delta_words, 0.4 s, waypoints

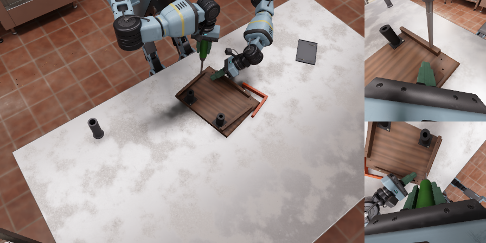R 98 1007 902, -2 100 -9, -99 0 16, 33. L 156 1169 882, -79 60 -14, 11 36 93, 0. Base. Camera 1961, 1 88 48, 100 -1 0

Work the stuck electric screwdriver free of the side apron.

R left 6 down 1 away 1 tipaway 2 ccw 38 tipleft 1 close 32 L right 4 down 13 away 3 tipaway 1 tipright 1 open 1 B500500500
